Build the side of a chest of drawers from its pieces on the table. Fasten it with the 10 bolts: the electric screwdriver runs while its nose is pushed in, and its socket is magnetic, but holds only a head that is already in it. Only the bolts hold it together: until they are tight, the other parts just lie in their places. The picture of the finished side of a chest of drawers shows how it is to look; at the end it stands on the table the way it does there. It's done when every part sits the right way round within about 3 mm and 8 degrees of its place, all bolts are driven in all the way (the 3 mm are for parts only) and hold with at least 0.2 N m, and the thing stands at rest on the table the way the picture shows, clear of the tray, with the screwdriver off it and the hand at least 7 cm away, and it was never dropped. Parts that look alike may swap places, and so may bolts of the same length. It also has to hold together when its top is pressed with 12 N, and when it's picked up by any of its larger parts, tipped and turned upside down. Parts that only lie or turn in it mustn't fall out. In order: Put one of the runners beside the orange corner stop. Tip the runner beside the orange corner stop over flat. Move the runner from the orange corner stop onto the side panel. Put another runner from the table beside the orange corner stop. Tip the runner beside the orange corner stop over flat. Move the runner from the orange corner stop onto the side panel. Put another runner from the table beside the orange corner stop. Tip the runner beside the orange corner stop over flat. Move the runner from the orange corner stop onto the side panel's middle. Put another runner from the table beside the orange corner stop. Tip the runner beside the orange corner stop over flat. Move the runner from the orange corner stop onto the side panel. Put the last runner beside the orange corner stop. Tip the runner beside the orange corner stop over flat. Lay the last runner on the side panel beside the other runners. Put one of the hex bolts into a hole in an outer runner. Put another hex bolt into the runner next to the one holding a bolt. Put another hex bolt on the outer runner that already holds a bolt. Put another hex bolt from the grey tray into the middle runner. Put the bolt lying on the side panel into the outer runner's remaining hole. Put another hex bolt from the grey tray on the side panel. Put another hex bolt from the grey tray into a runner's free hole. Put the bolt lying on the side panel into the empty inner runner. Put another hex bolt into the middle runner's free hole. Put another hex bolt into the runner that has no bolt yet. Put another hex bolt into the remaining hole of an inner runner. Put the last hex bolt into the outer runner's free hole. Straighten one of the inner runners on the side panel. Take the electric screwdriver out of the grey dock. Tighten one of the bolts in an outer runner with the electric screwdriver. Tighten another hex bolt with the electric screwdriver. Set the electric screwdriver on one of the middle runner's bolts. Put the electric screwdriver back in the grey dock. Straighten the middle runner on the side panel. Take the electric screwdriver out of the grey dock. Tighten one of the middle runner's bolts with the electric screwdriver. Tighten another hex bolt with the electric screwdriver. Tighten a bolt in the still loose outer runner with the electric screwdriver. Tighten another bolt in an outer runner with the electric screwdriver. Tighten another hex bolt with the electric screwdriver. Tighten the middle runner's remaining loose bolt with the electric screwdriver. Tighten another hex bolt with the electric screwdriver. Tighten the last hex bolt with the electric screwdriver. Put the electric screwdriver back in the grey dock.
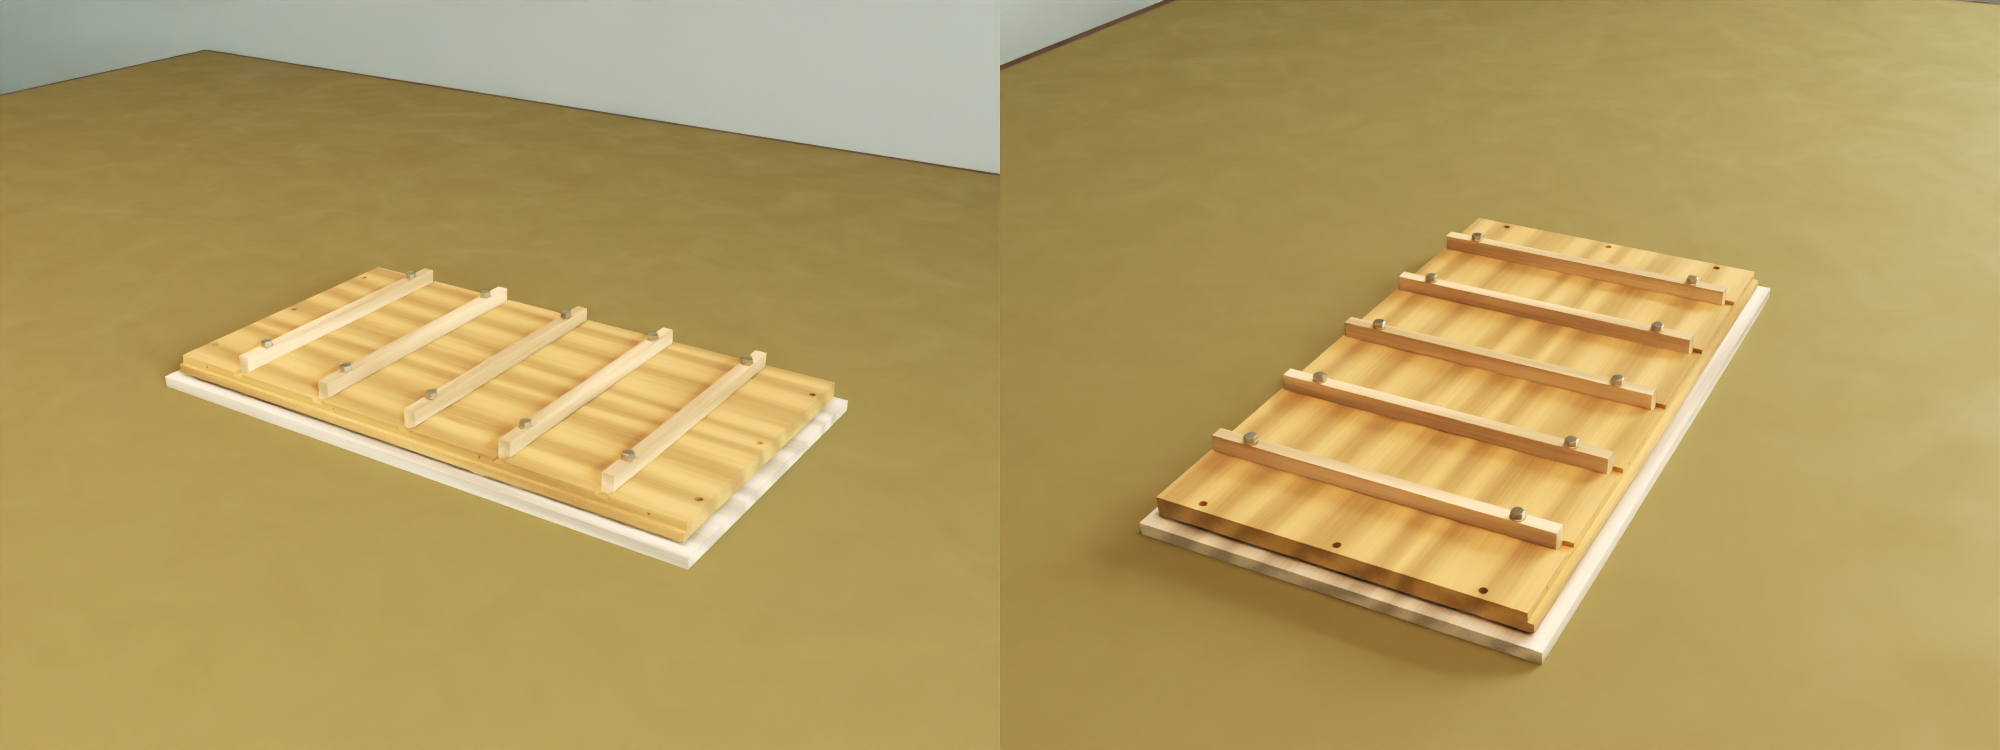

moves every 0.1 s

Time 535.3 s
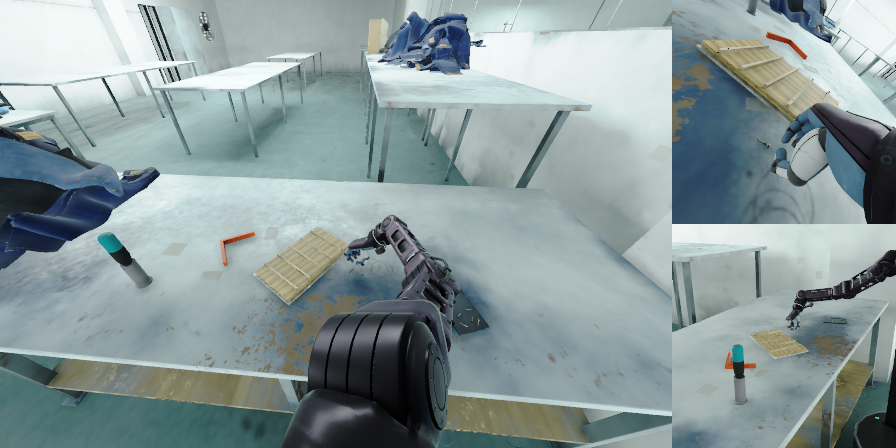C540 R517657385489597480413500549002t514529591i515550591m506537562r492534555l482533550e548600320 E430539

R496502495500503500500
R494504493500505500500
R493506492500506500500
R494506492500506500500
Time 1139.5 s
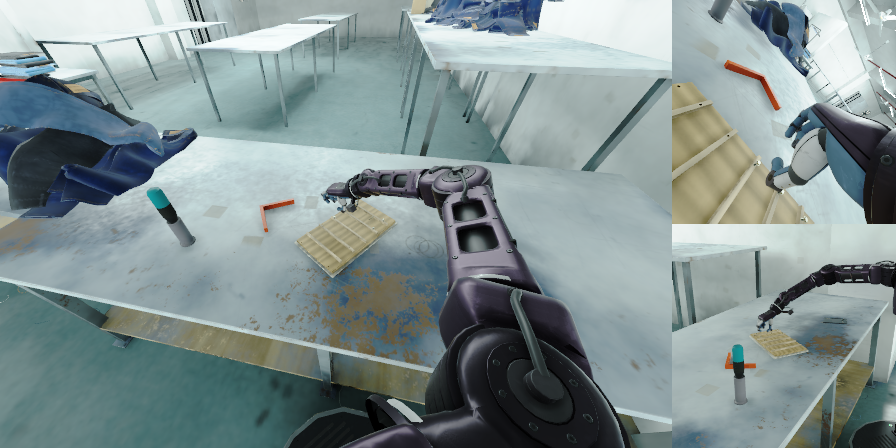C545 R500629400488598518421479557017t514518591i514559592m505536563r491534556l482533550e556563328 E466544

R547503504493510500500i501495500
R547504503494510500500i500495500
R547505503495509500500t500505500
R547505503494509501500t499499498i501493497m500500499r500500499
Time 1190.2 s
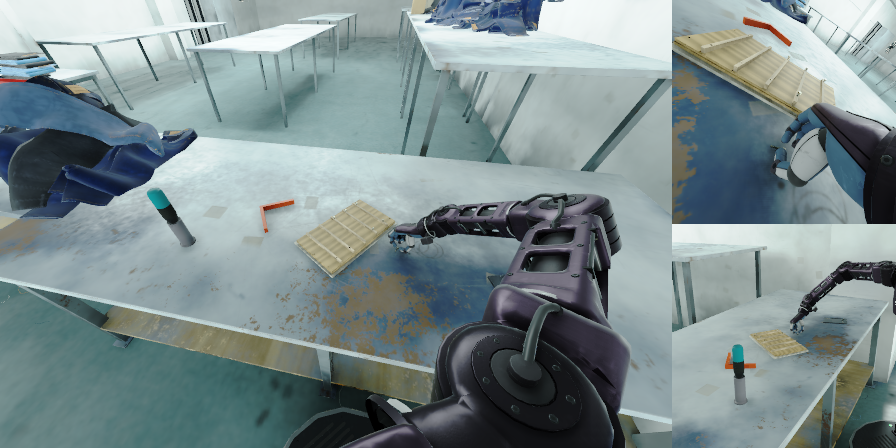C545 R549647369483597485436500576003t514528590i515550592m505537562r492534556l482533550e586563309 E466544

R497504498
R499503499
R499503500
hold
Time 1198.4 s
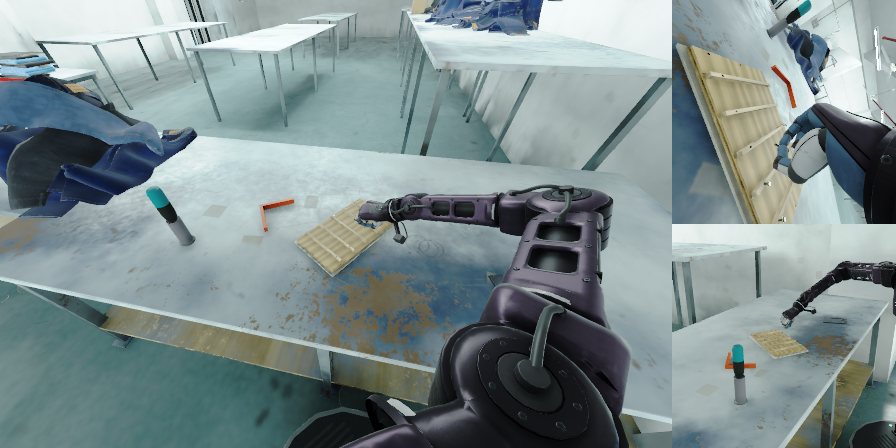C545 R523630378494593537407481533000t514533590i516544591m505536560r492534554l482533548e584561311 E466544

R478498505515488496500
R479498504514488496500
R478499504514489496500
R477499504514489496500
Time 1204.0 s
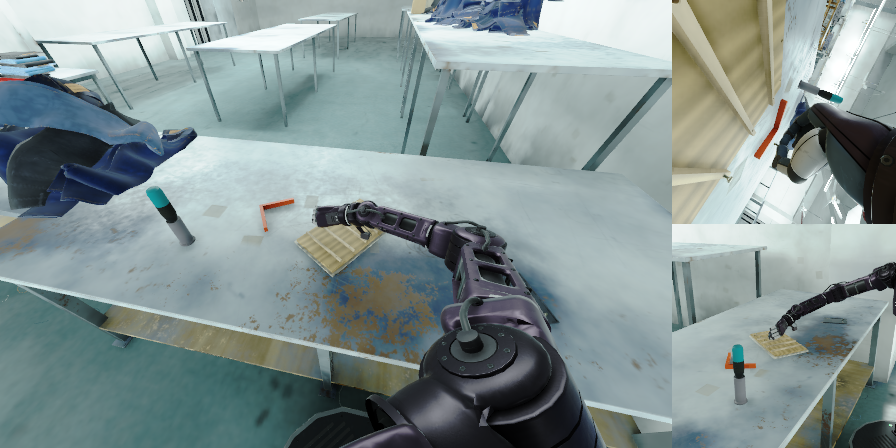C545 R488631390469545584408507462000t515532590i516544591m505536560r492534554l482533548e565588317 E466544

R499508497502500498500
R499511497502500498500
R499512497502500499500
R500511497502500499500
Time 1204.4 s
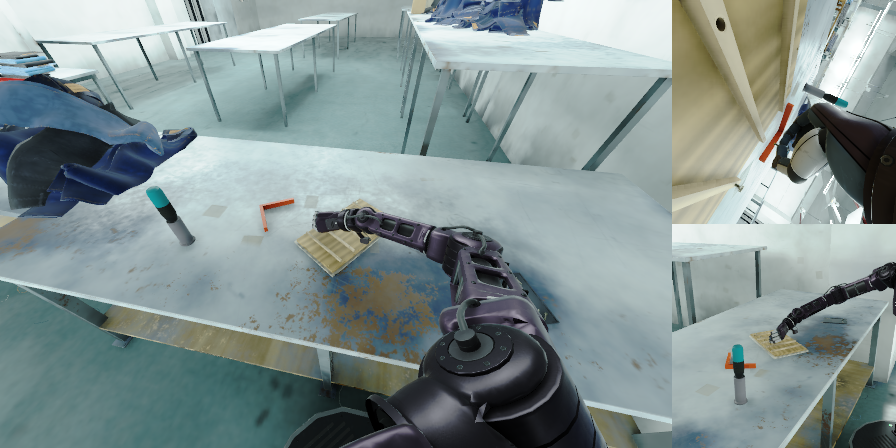C545 R487636389469543585408510462000t515532590i516544591m505536560r492534554l482533548e564590316 E466544

R500509498
R500506498
R499503498
hold
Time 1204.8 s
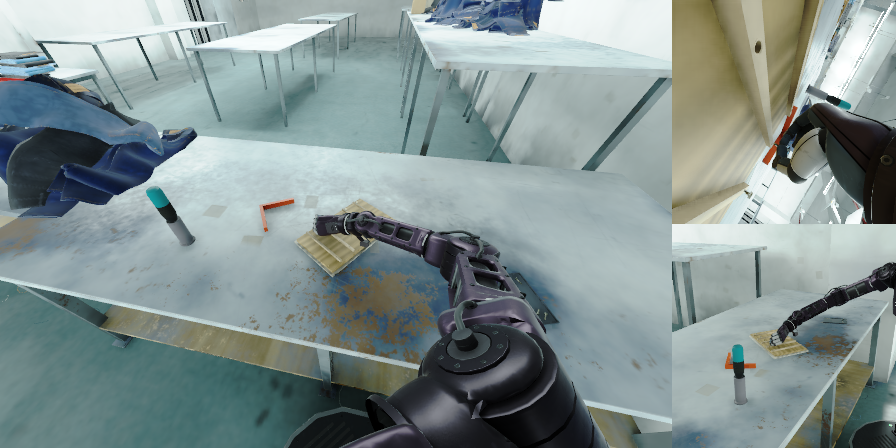C545 R488638389470543585408511462000t515532590i516544591m505536560r492534554l482533548e564593315 E466544

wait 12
R499500500
hold
hold
hold
hold
hold
hold
hold
hold
hold
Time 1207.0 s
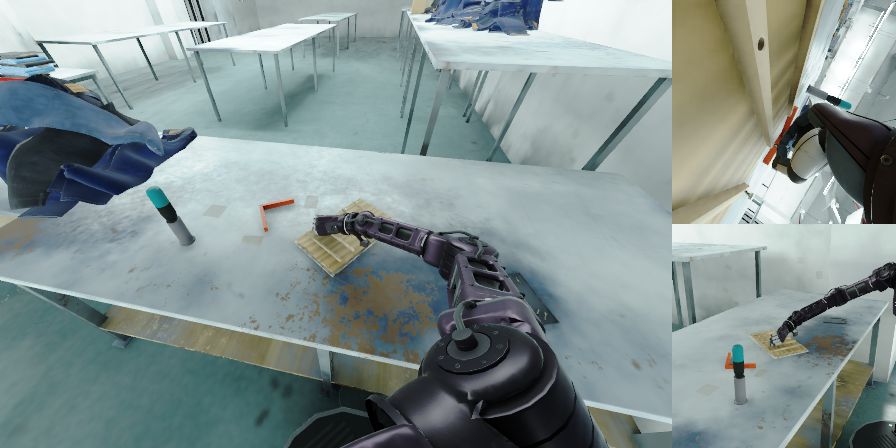C545 R488638389470543585408511462000t515532590i516544591m505536560r492534554l482533548e563593315 E466544

hold
hold
hold
hold
hold
hold
R500499500
hold
R500499499
hold
R500499499
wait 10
R500500499
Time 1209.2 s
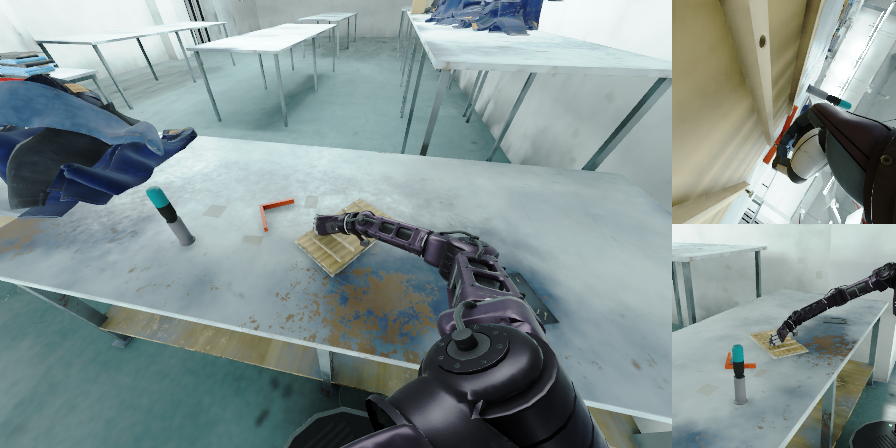C545 R488638389470543585408511462000t515532590i516544591m505536560r492534554l482533548e563593315 E466544

R500501498
R500502497
R500501498
hold
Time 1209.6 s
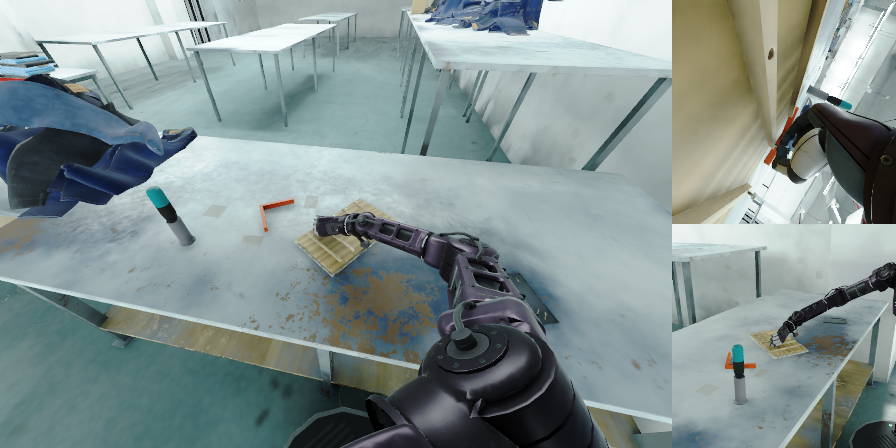C545 R488639389470543585408511462000t515532590i516543591m505536561r492534554l482533549e564594315 E466544

Rt499501500
hold
hold
hold
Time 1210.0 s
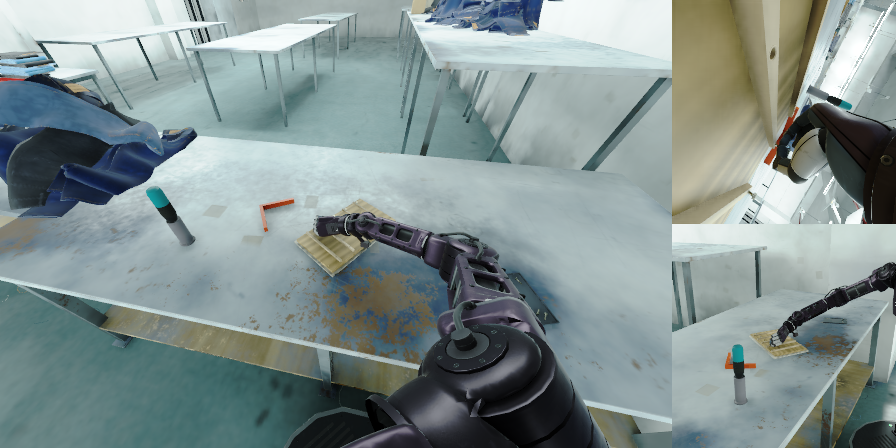C545 R488639389470543585408511462000t514532590i516543591m505536561r492534554l482533549e563594315 E466544

hold
hold
hold
hold
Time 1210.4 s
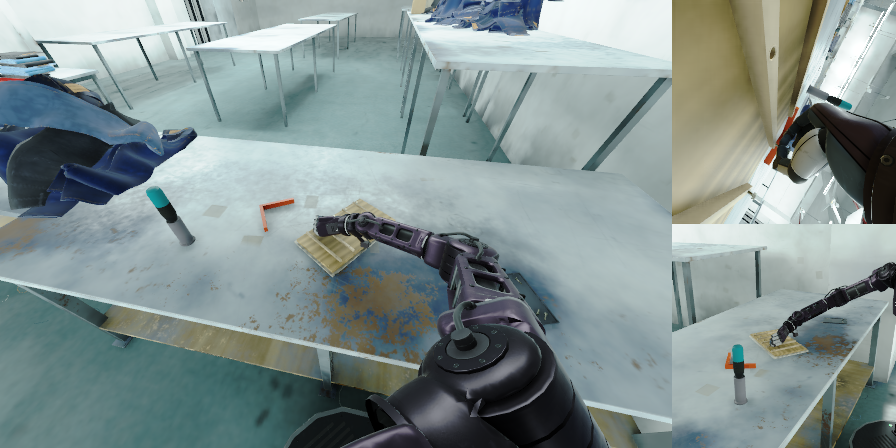C545 R488639389470543585408511462000t514532590i516543591m505536561r492534554l482533549e563594315 E466544

Rt501501499
hold
hold
Rt500501500
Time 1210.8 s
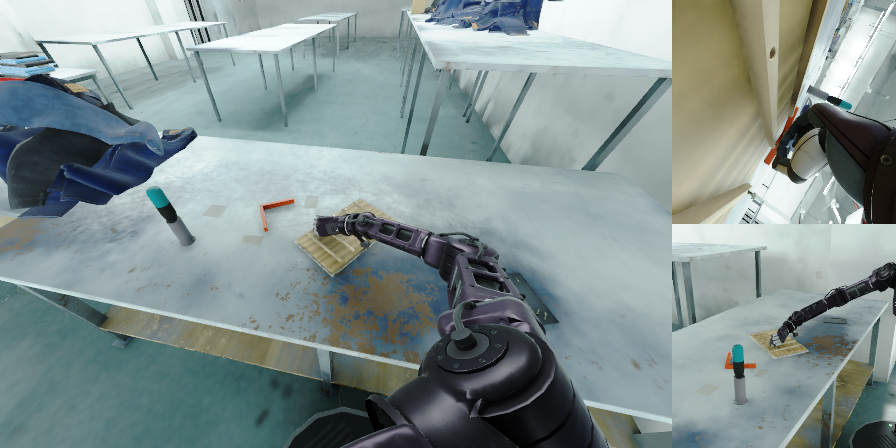C545 R488639389470543585408511462000t515532590i516543591m505536561r492534554l482533549e564594315 E466544

hold
hold
hold
hold
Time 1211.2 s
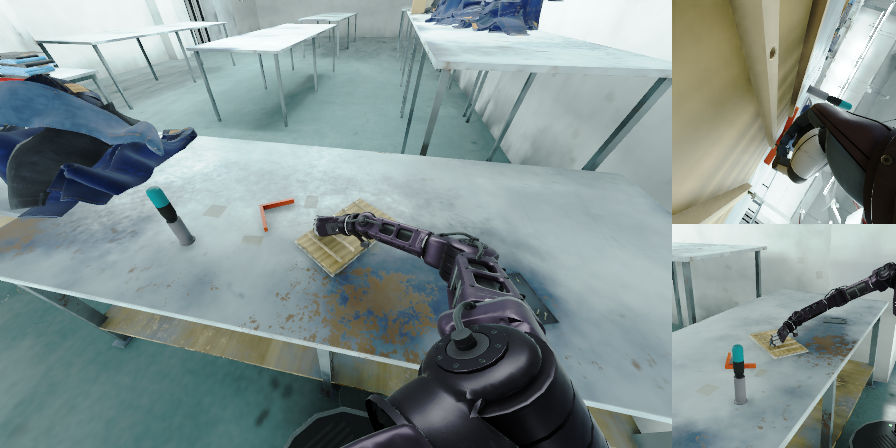C545 R488639389470543585408511462000t515532591i516543591m505536561r492534554l482533549e564594315 E466544

hold
hold
hold
hold
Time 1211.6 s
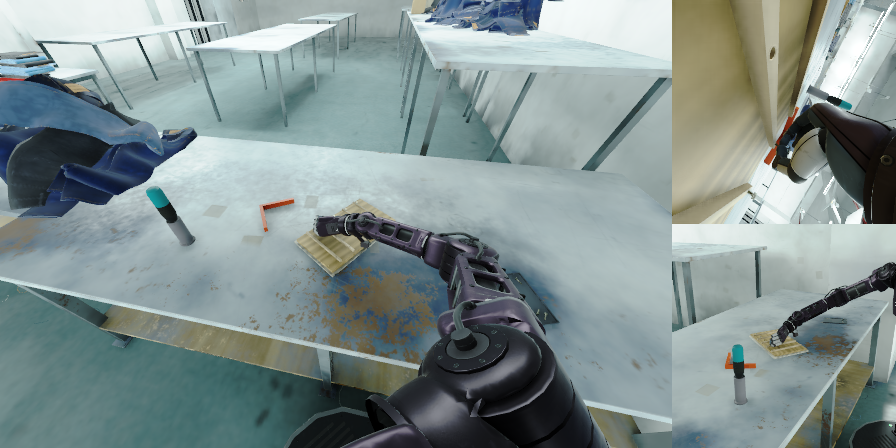C545 R488639389470543585408511462000t515532591i516543591m505536561r492534554l482533549e564594315 E466544

hold
hold
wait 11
R500498499
R500496499t500501499
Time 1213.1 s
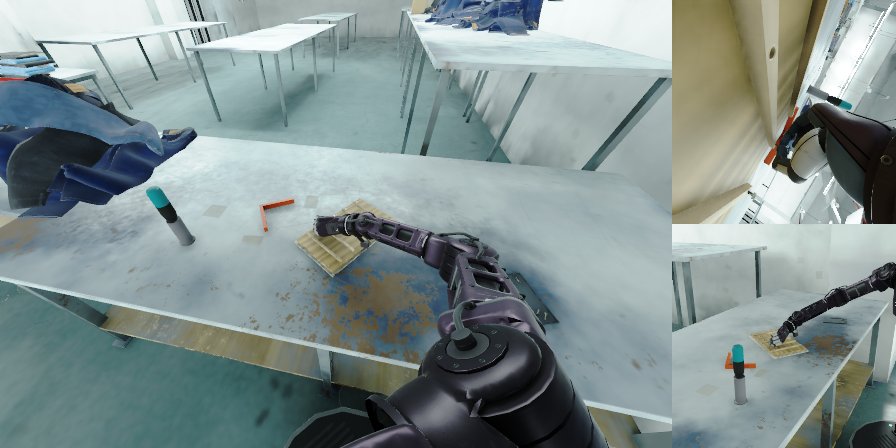C545 R488639389470543585408511462000t515532591i516543591m505536561r492534554l482533549e564594315 E466544

R500491499m500500499
R499486499
R501483498499501500500
R506482497496503500500
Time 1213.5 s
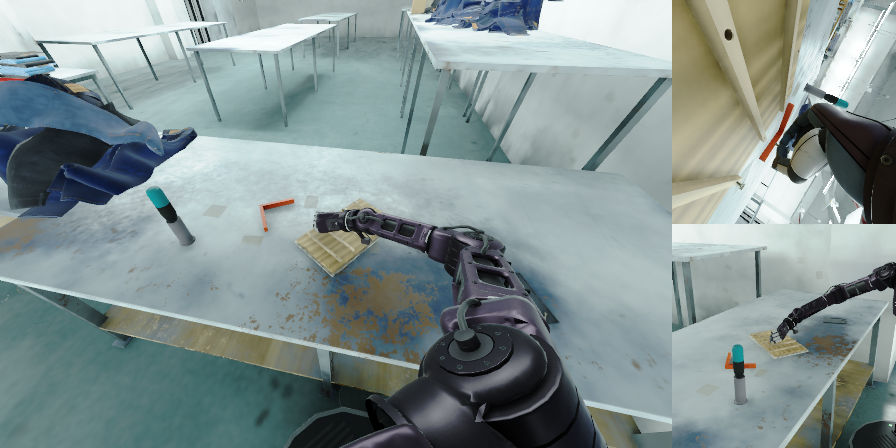C545 R488634389470543585408511462000t515532590i516543591m505536560r492534554l482533549e566589316 E466544

R512486495492505501500
R517493493488508503500
R520498492485510503500
R521499492484510503500
